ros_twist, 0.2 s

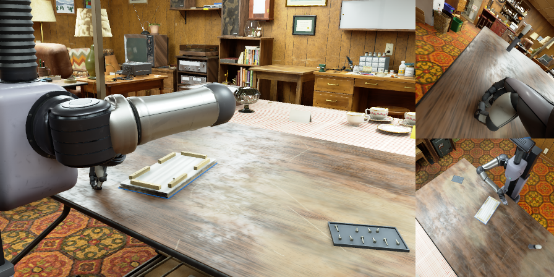R 307 165 -2, -23 8 -97, 33 95 0, 0, tips 15 30 90, 15 49 91, 6 36 62, -8 34 55. Base. Camera -301 -706 438, 76 59 -27, 62 -79 1

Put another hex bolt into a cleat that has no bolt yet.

twist: {linear: {x: 0.007, y: -0.004, z: -0.002}, angular: {x: 0.00, y: 0.00, z: 0.00}}
gripper: {position: 0.000}
thumb: {thumb_x: 0.000, thumb_y: 0.000, thumb_z: 0.000}
index: {index_x: 0.000, index_y: 0.000, index_z: 0.000}
middle: {middle_x: 0.000, middle_y: 0.000, middle_z: 0.000}
ring: {ring_x: 0.000, ring_y: 0.000, ring_z: 0.000}
cmd_vel: {linear: {x: 0.000, y: 0.000}, angular: {z: 0.00}}
